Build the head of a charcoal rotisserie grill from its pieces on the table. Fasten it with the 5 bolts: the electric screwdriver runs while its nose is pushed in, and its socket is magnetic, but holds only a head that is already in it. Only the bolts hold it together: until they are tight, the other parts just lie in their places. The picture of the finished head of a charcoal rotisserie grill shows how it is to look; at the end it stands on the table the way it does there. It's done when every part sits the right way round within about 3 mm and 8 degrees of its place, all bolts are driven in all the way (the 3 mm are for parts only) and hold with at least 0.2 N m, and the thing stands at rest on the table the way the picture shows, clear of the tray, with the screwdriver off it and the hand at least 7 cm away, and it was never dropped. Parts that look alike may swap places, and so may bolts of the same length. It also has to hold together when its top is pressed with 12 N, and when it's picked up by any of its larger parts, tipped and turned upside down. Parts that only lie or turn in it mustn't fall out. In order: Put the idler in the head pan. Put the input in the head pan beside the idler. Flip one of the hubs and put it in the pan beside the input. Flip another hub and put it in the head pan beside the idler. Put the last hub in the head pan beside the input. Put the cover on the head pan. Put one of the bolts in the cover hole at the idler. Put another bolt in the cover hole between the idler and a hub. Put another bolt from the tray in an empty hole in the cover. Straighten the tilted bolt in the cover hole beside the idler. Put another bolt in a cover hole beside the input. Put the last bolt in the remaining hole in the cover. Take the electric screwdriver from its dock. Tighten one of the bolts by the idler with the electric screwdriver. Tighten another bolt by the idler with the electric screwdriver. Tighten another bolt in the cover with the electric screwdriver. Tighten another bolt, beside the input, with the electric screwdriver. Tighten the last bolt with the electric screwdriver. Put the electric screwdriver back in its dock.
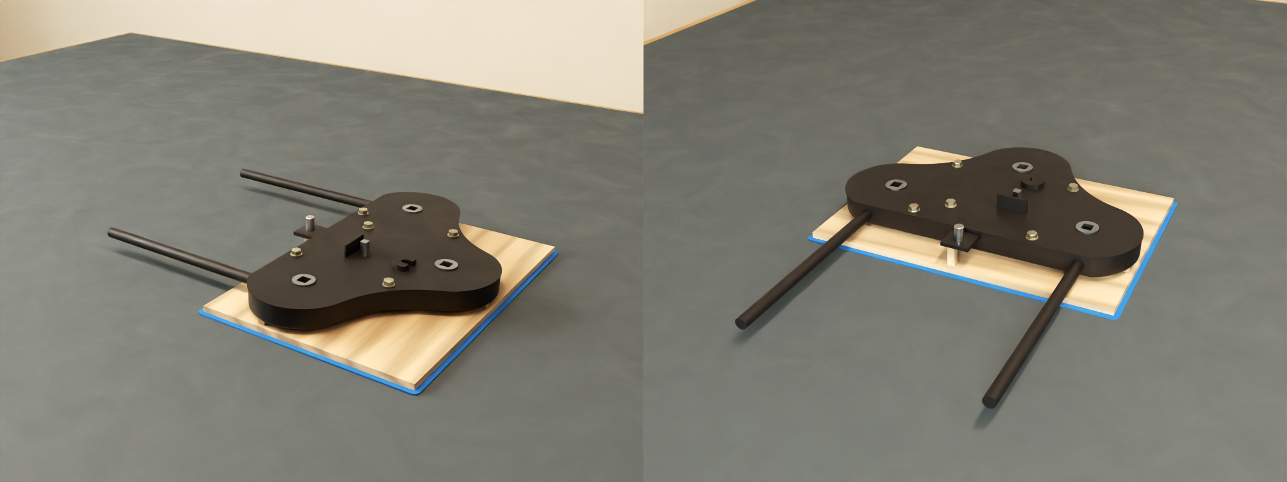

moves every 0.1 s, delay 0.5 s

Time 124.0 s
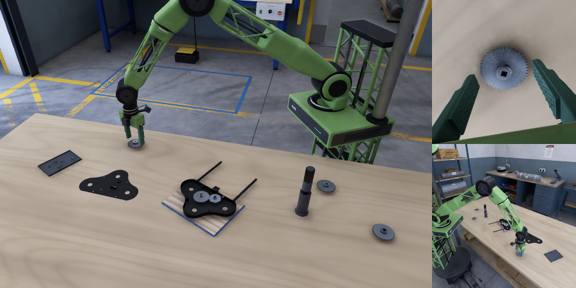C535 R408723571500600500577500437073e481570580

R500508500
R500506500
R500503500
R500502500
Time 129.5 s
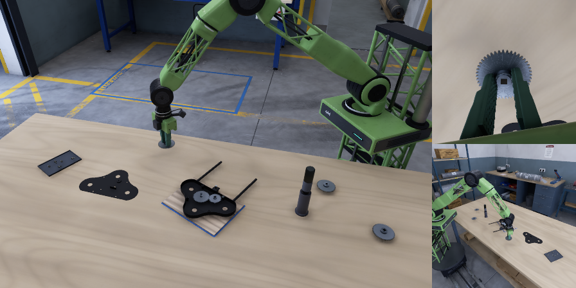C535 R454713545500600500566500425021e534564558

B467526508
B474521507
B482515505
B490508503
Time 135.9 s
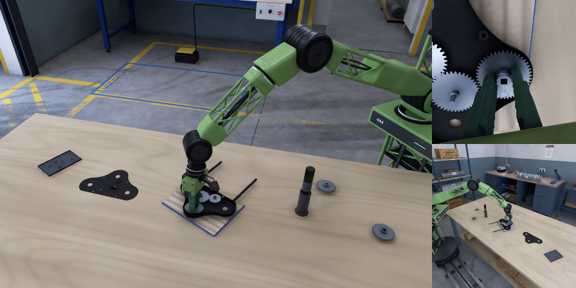C535 R479725468493598481460479410021e569594514

hold
hold
hold
hold
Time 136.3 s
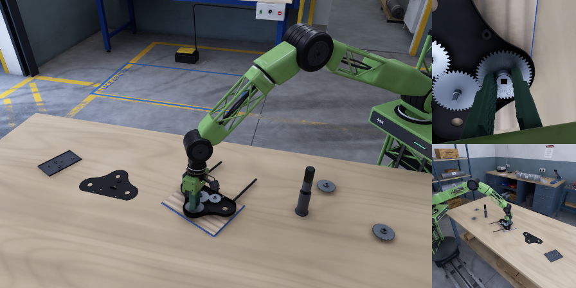C535 R479725468493598481460479410021e569593514

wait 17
R500500500501500499500
R500500500502500498500
R501501500503500494500
R501501500504500491500
R501502500506500489500
R501502501506499490500
R500502501506499492500
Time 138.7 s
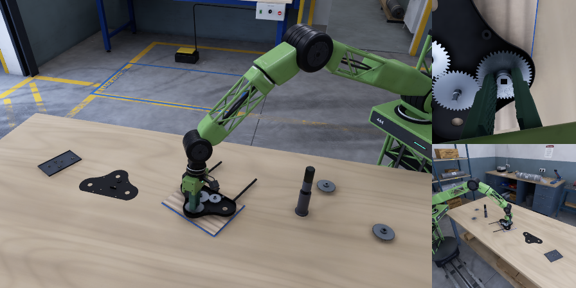C535 R479725468494598482460481410021e569594514

R500502501505500494500
R499502500
hold
R499502500501500501500
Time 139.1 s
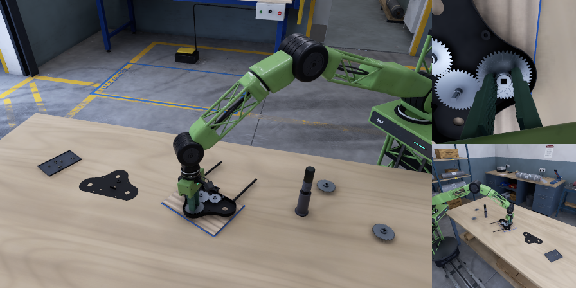C535 R479726468508599489459493409021e566601512

R498502501501500502500
R499502500501499504500
R499502500502499505500
R500502500502500505500
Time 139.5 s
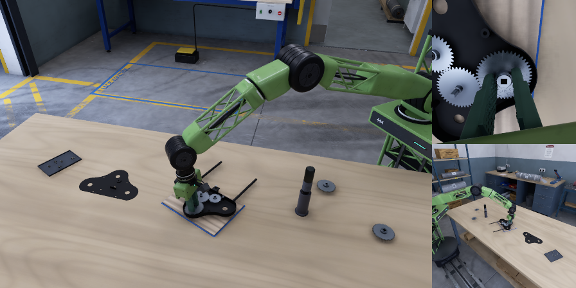C535 R479726469515599494459501409021e564609510

R500502500501500505500
R500501500501500505500
R500501500502500504500
R500501500502500503500
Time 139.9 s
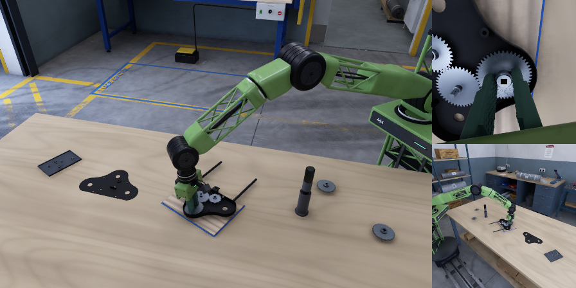C535 R479726469510599496459501409021e565607510

R500502500501500502500
hold
R501502500
hold
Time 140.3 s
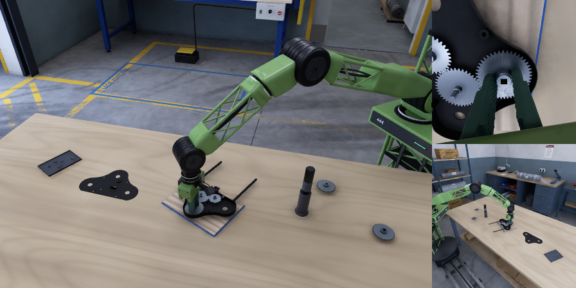C535 R479726469502600499459500409021e568602508

hold
hold
hold
hold
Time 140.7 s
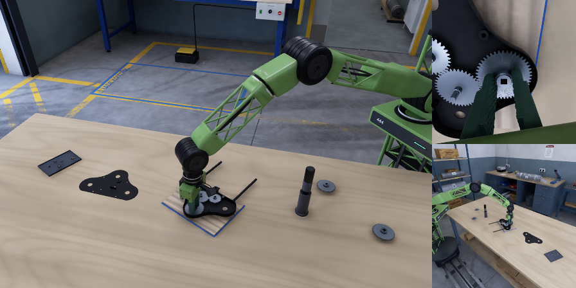C535 R479727469500600500459500409021e568601507

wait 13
R501502500500500500515
R501502500500500500508
hold
hold
hold
R500502500
R500501500
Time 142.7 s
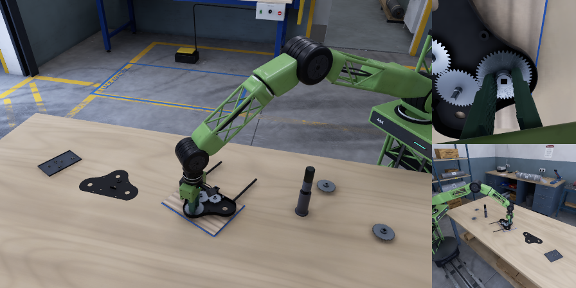C535 R479726469500600500459500409023e568601507

R500496500
R500491500
R500484500
R500479500500500500521
R500478500
R500480500
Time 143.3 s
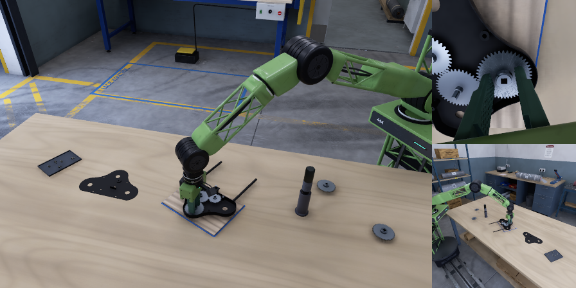C535 R479726469500600500459500409029e568601508

R500485500
R500489500
R500495500
hold
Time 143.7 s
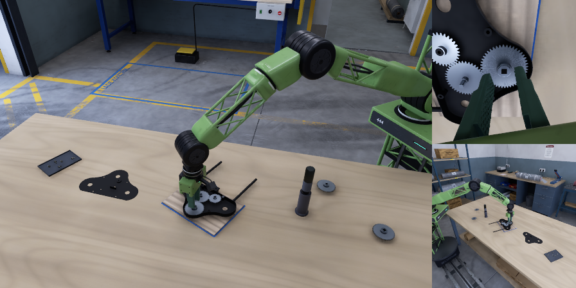C535 R479719469500600500459500409034e570597508

hold
hold
hold
hold
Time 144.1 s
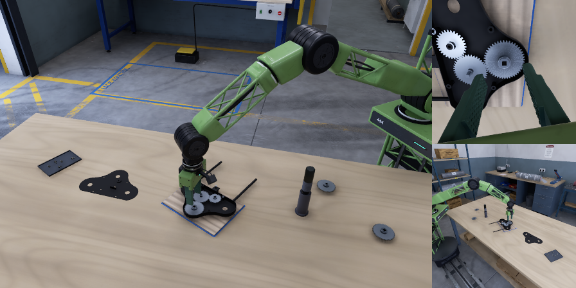C535 R479713469500600500459500409050e571593509

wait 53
B499502500
B493507500
B483513500
B474521500
B466529500
B460534500
B455538500
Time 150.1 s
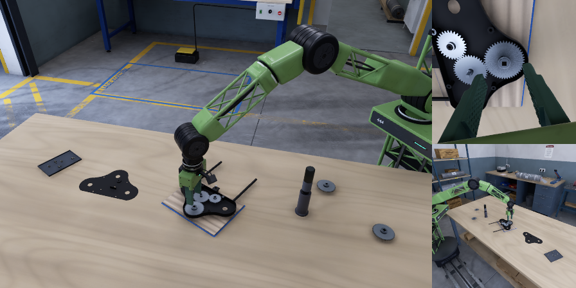C535 R480713468500600500459500409050e573593508

B452540500
B451541499
B452541499
B455539500
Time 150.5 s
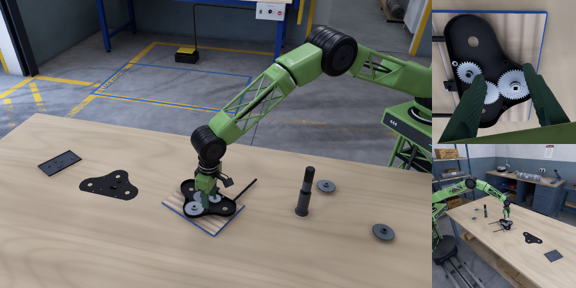C535 R498713463500600500459500409050e591593504

B459534500
B465529500
B472524500
B480517500
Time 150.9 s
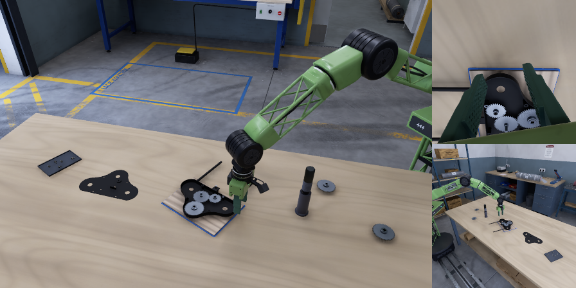C535 R522713457500600500459500409050e611593498

B489509500
hold
hold
hold
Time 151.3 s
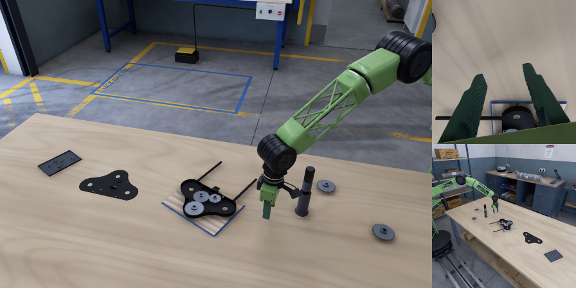C535 R545713451500600500459500409050e638593491

hold
hold
hold
hold
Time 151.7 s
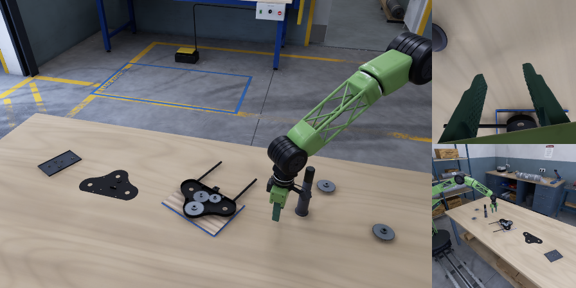C535 R549713450500600500459500409050e641593490

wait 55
R503500498500499500500
R507501495
R514502490500497500500
R521503486500495500500
R529502482500494500500
R534502481500493500500
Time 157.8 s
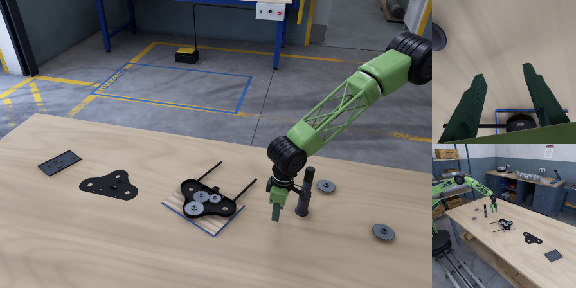C535 R549713450500600500459500409050e641593490

R539503484500493500500
R543504487500492500500
R545502493500492500500
R545503497500492499500
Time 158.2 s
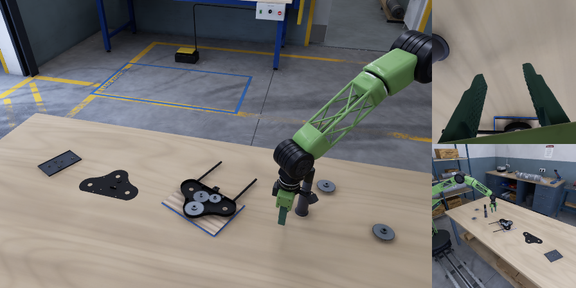C535 R555714446500600500463500407050e644590487

R546503501500492499500
R547502504500492499500
R548501505500492500500
R547502505500492500500
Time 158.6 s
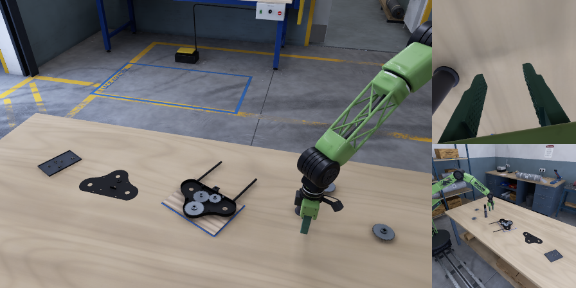C535 R574715438499600500476500403050e654577480

R547503504500492499500
R547502504500492499500
R547502505500492499500
R547502505500492499500
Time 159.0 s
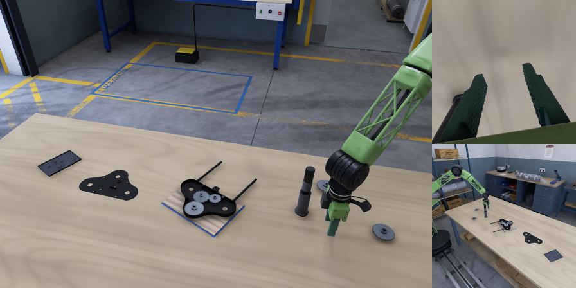C535 R592716438500600500486500401050e661569479

R543504505501492500500
R538505505501493500500
R530507503500494499500
R522508502500495499500
